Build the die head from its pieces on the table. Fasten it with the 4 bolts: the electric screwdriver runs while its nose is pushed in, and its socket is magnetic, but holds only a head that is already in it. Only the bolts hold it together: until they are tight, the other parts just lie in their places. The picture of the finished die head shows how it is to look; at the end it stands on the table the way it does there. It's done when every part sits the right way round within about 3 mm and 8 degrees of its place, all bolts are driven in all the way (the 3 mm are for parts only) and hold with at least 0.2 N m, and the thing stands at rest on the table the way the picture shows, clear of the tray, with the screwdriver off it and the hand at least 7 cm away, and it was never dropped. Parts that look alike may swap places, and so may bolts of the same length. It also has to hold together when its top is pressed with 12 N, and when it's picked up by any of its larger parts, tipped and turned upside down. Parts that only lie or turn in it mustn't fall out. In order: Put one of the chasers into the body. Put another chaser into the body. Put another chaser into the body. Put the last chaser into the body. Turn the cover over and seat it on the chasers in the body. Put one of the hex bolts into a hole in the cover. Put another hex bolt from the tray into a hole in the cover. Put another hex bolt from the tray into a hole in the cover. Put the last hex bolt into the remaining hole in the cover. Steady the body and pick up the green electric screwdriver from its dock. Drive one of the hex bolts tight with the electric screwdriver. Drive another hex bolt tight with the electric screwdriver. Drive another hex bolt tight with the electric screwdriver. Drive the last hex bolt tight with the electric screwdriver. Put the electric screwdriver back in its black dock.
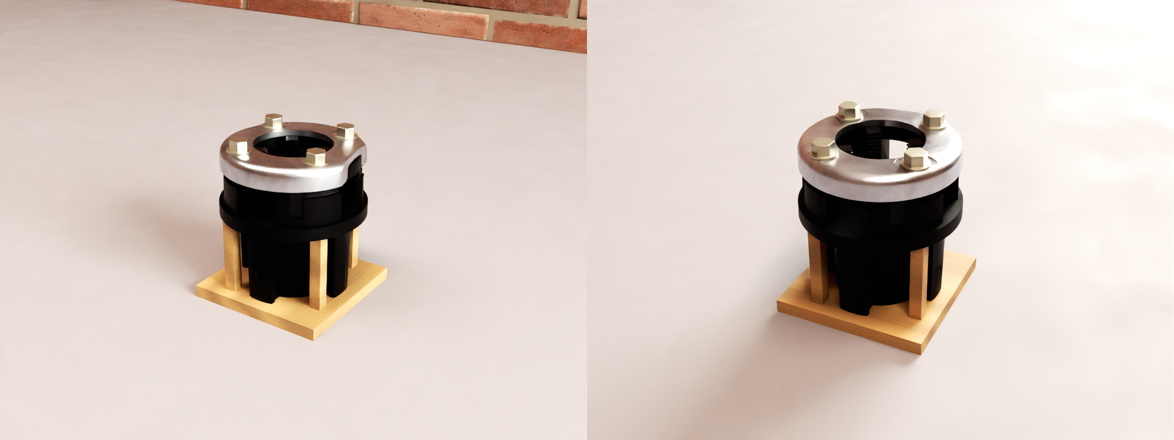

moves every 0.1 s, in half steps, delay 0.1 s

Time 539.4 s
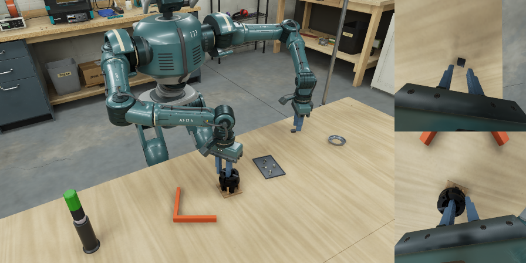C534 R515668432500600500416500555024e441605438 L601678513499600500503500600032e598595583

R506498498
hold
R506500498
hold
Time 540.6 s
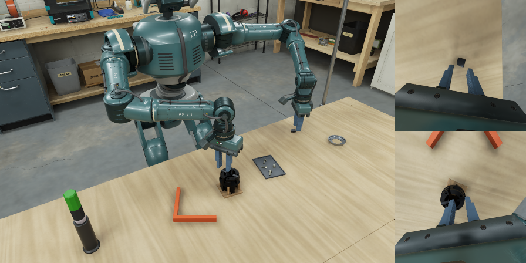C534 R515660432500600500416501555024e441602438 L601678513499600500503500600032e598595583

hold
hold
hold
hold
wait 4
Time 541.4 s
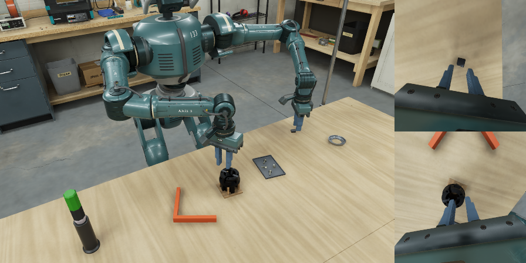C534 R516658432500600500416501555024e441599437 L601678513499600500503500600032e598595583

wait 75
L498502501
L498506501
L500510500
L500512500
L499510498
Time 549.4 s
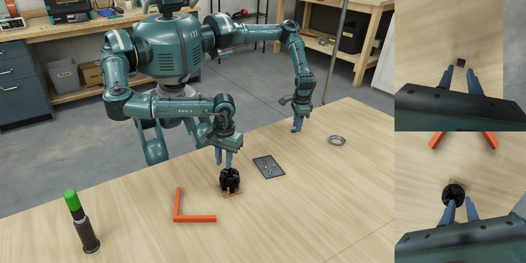C534 R516658432500600500416501555024e441599437 L601680513499600500503500600032e598595583

L499510498
L499510498
L500512500
L500512500
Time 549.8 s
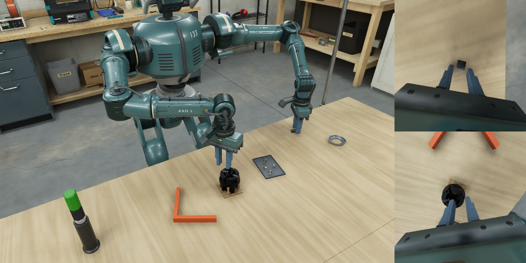C534 R516658432500600500416501555024e441599437 L601682513499600500503500600032e599596582

L500510500
L500500500
hold
hold
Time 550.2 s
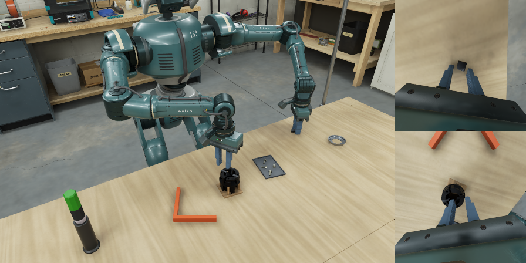C534 R516658432500600500416501555024e441599437 L601683513499600500503500600032e599596581

hold
hold
hold
L500500500500500500477
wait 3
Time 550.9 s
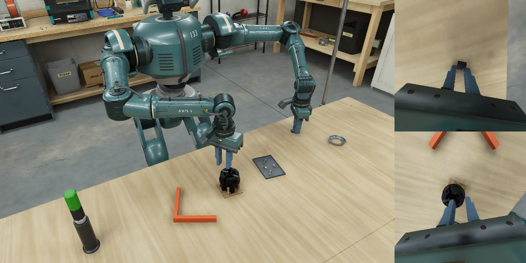C534 R516658432500600500416501555024e441599437 L601683513499600500503500600018e599596581

hold
hold
hold
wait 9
R493488501502504496500 L500492500
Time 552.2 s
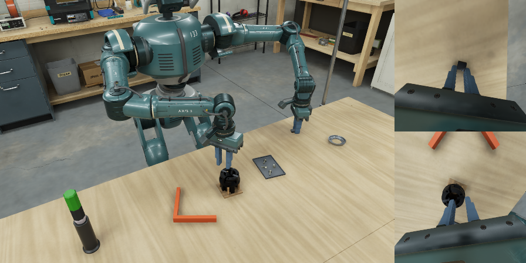C534 R516658432500600500416501555024e441599437 L601683513499600500503500600018e599596581

R481470502506510488508 L500480500
R458458505516520475500 L496462498
R438456508526532462500 L489448493498498501500
R423458509534538459500 L472450481498496507500
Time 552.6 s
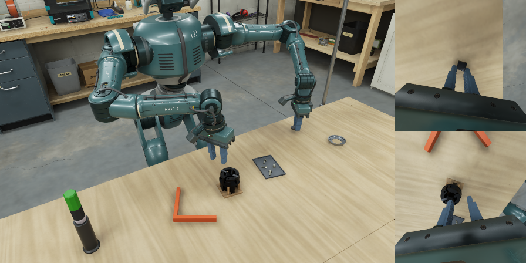C534 R510652433513599506423506563032e431599435 L600677512499600500503500600018e598595583

R422456510538540458500 L451460467496492511500
R429458510541536461500 L430472453494490515500
R439464509537530466500 L417478445492490519500
R456478512530522474500 L411482440490488520500
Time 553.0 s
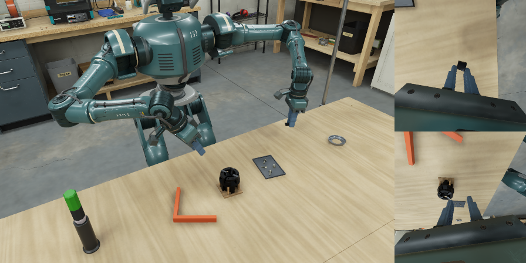C534 R493642435548584524448505585032e394605441 L587669503489599495495504600018e599595579

R477492513522514483500e447504523 L411484437490488520500
R497508512515508491500 L413488436492488522500e507504447
R510518510 L411488435492488522500
R513522507 L413484436493488521500
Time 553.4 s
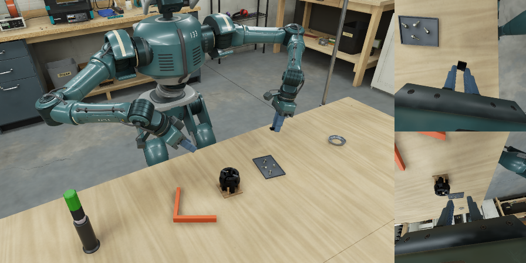C534 R491643438557576530455499589032e388607444 L568666490476596488486509599018e601597568

R511516504 L413482436493488521500
R505508504 L415482439493488521500
L415480439494490522500
R500500500 L412480439494490522500
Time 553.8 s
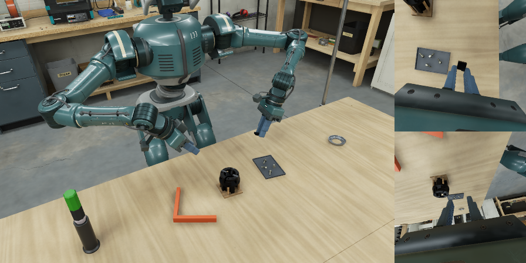C534 R492645439557576530454499589032e389608443 L552663479464592482477510597018e600599559

L411480437494488522500
L411482440494488522500e485512438
L412480439494490522500
L411480437494490522500
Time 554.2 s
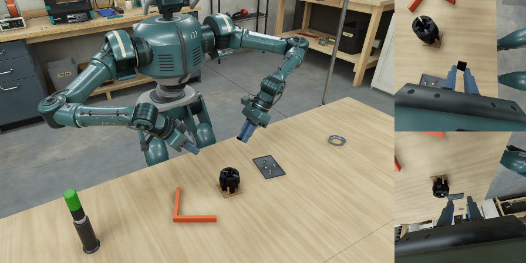C534 R492645439557576530454499589032e389607443 L531658464450583475467508594018e596603542

L411482437496490524500
L411480437496490524500
L411480437496490524500e464516437
L412480439497490522500
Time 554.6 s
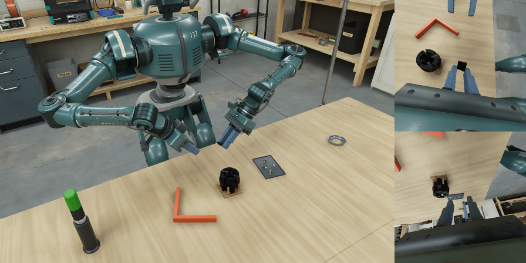C534 R492645439557577530454499589032e389607443 L512654451439573469459504591018e590607528

L417480443499492521500
L436484453498494517500
L457488467497496512500
L477494483498496507500
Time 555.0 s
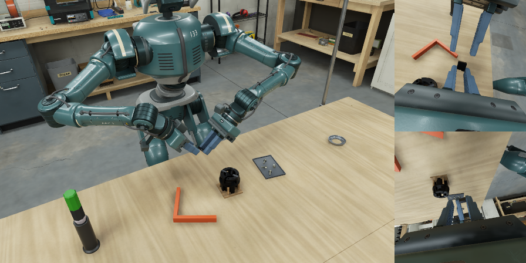C534 R492645439557577530454499589032e389607443 L499651442432565466455500589018e583610520

hold
hold
hold
hold
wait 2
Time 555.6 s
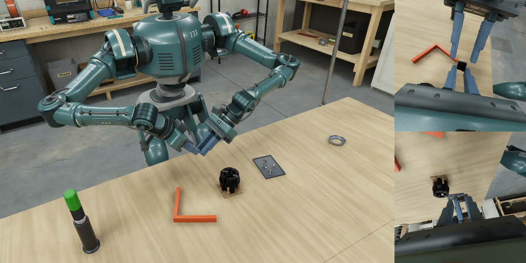C534 R492645439557576530454499589032e389607443 L497650440432564465454500589018e582611518

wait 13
R501502502
R504504502
R506506505
R509510505
R508510507497498500500
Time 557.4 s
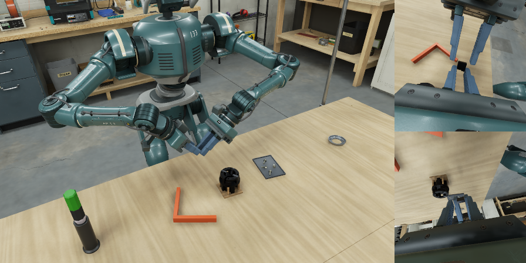C534 R493646439557577530454499589032e390607443 L497650440432564465454500589018e582611518

R506508505
R504504502
hold
hold
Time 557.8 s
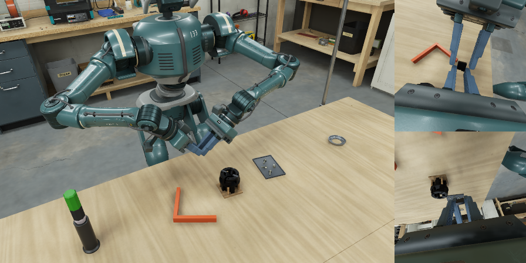C534 R494647440557577529454501589032e391608443 L497650440432564465454500589018e582611518

hold
hold
hold
R500500500500500500477
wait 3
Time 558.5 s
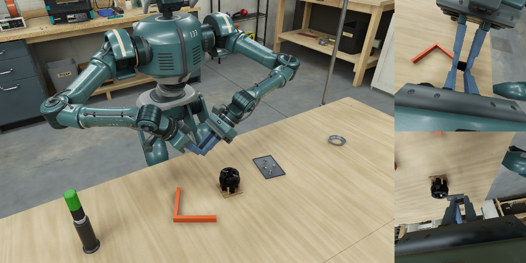C534 R494647440557577529454501589018e391608443 L497650440432564465454500589018e582611518

hold
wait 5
L500500500500500500514
L500500500500500500512
hold
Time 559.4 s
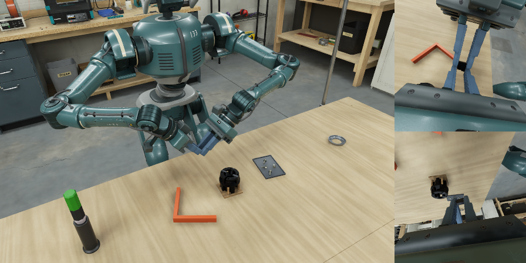C534 R494647440557577529454501589018e391608443 L497650440432564465454500589027e582611518

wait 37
R499498498 L501498502
R495490494496494501500 L511490507
R493486488487484503500 L524480512
R508494484474464505500 L543476520504498499500
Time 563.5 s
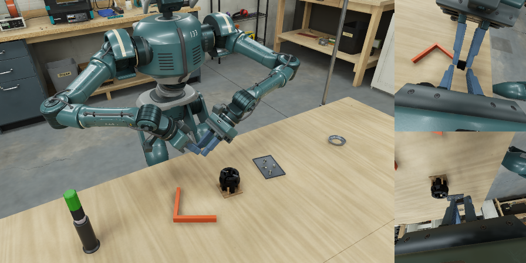C534 R494646439556578529451502587018e391607442 L498649441432564465454500589030e583610520

R523506484462444507500 L562482528508496497540
R532512483459436509500 L582498530515492493540e537476547
R534514481461432508500 L594514533519488492540
R532514483465430510500 L601520536523484490540
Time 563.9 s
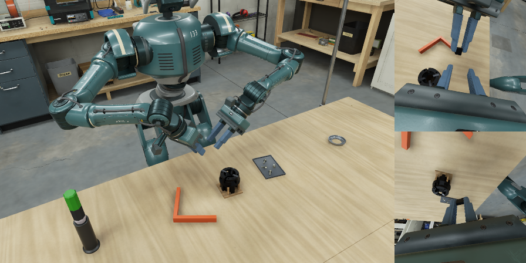C534 R497647436542586527425517563018e402606439 L510646446434567466451496587040e589607526

R532514483467428510500 L605522538523484490540
R532512483471428512500e583478489 L606520539523484490534
R529512482477428513500 L603520539521484488500e522478548
R529510482480424513500 L605520538521482488500
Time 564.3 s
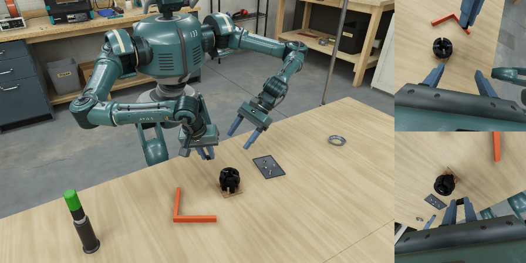C534 R504650432522595523403520513018e419604435 L531651454443577471441486579076e595604538

R529510482484424512500 L604518536521482488500
R529510482488424514500 L602520537520482487500
R529512482492424516500 L601518538519482488500
R531512484497424515500e592480525 L602520540517482487500e508482537
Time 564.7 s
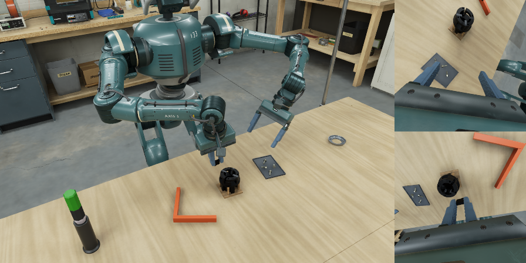C534 R511652428498598518413507452018e442600437 L556655463455586477428480567092e599600550

R528514484499428516500 L605520540517480487500
R520520487500444513500 L602520540517480487500
R514528492502462509500 L602520537517480487500
R509528495501480504500 L602518537516480485500
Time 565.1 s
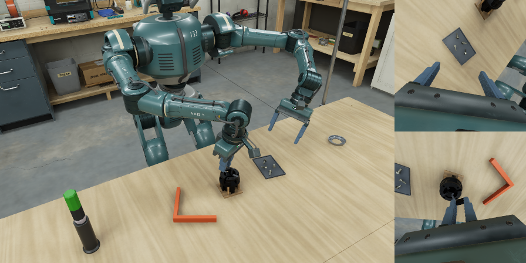C534 R516655425482597514440500420018e455598442 L575659470464592481419480555092e600597555

R503524498 L601518538516480485500
L601518538516480485500
L601518536513480485500e501492507
R500500500 L604518536513478485500
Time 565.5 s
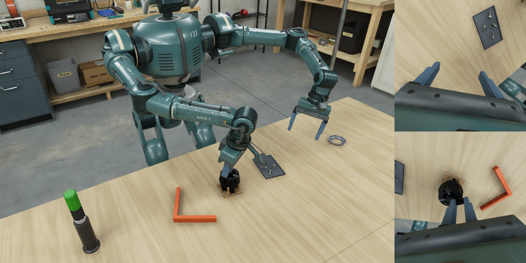C534 R517660424479597513447500415018e459600444 L599663479478597489409484538092e600596559

L604518536512478483500
L601520536512478483500
L601518536512478483500
L594520533511482484500
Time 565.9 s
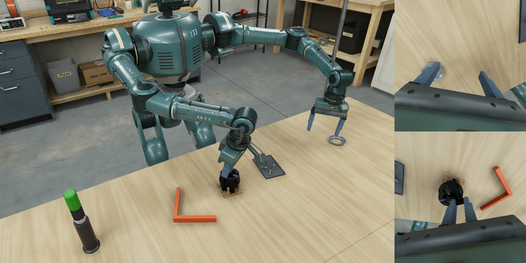C534 R517660424479597513447500415018e459599444 L621667487490599495403492521092e600597558

L582524527507484487500
L555534516505490491500
L528538506501494494500e498508484
L508534501500498497500
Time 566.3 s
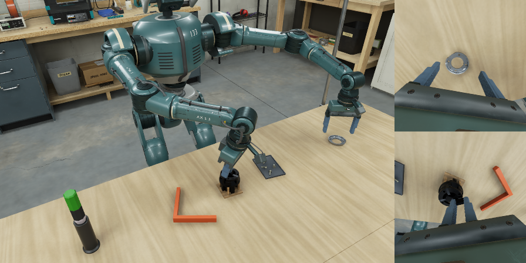C534 R517660425479597513447500415018e459599444 L636673492498600500401498512092e600599554

L503522500
hold
hold
hold
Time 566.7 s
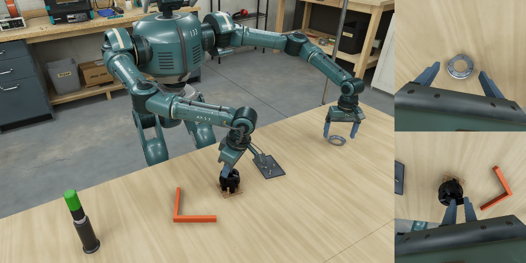C534 R517660424479597513447500415018e459599444 L637677492499600500401499511092e599600554

L500500500
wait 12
R500502500
R500504500
R501506502
R503508500502500499500
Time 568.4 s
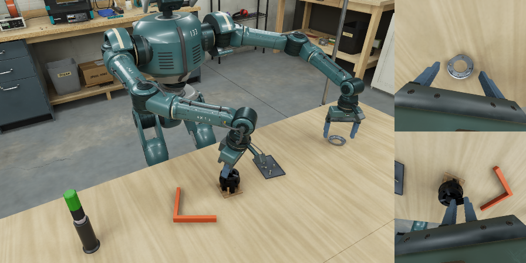C534 R517660424479597513447500415018e459600445 L636677492499600499401499511092e599600554

R503508500
R503506500
hold
R502502499
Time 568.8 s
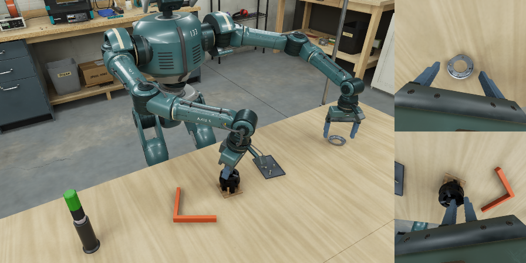C534 R518662425479597513447501415018e459600445 L636677492499600499401499511092e599600554

R502502499
R502502499
R502502499496500495500
R500502497493500491500
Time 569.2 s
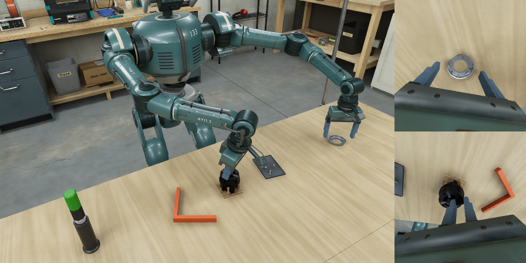C534 R518662424479597513447500415018e460600445 L636677492499600499401499511092e599600554

R499504498492500486500
R499504498491500485500
R499504498491500485500
R499504498492500486500
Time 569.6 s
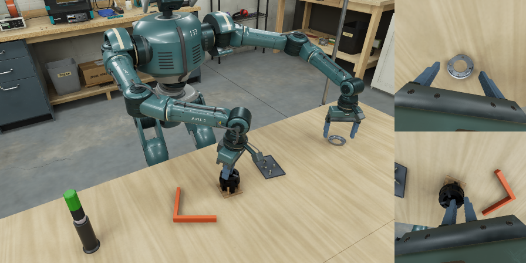C534 R518662425487599508447500415018e453601442 L636677492499600499401499511092e599600554

R499504498494500489500
R500504500495500491500
R500506500497500492500
R500506500497500492500
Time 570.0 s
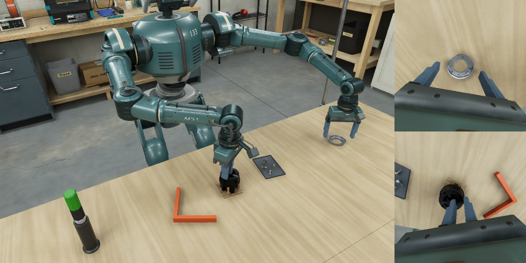C534 R518662425495600503447500415018e447601439 L636677492499600499401499511092e599600554

R500508500496502495500
R499510498498502497500
R499510498499504498500
R500508500
